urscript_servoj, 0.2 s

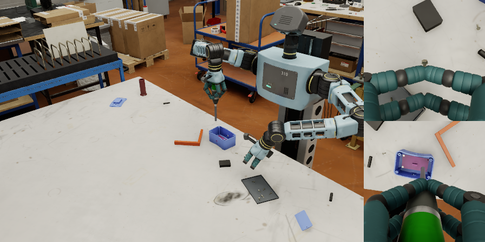R joints 111 41 -85 106 -69 104 -32, 415 -133 261, -1 -1 -100, 17 -99 0, 0, tips 21 -3 125, 19 8 128, -19 8 128, -19 -13 130. L joints 86 60 -98 110 -82 54 -112, 476 144 59, 14 -47 -87, -92 -38 5, 0, tips 19 5 108, 19 -5 108, -19 -5 108, -19 5 108. Torso joints 592. Base. Camera 1330 863 929, -50 -70 -51, -79 61 -6
servoj([1.9323, 0.7166, -1.4782, 1.8514, -1.2058, 1.8141, -0.5500]) # right
rq_move(255) # right
set_thumb([0.021, -0.003, 0.125]) # right
set_index([0.019, 0.008, 0.128]) # right
set_middle([-0.019, 0.008, 0.128]) # right
set_ring([-0.019, -0.013, 0.130]) # right
servoj([1.5048, 1.0523, -1.7040, 1.9224, -1.4327, 0.9384, -1.9495]) # left
rq_move(255) # left
set_thumb([0.019, 0.005, 0.108]) # left
set_index([0.019, -0.005, 0.108]) # left
set_middle([-0.019, -0.005, 0.108]) # left
set_ring([-0.019, 0.005, 0.108]) # left
set_torso([0.592])
set_base([0.000, 0.000, 0.0000])

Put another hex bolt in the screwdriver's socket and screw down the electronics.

servoj([1.9340, 0.7158, -1.4773, 1.8508, -1.2050, 1.8157, -0.5494]) # right
set_thumb([0.018, 0.008, 0.118]) # right
set_index([0.019, -0.020, 0.108]) # right
set_middle([-0.019, -0.020, 0.108]) # right
set_ring([-0.019, 0.021, 0.107]) # right
servoj([1.4459, 1.1030, -1.6707, 1.9816, -1.3647, 0.8196, -2.0586]) # left
set_thumb([0.019, 0.001, 0.105]) # left
set_index([0.019, 0.003, 0.102]) # left
set_middle([-0.019, 0.004, 0.101]) # left
set_ring([-0.019, -0.003, 0.101]) # left
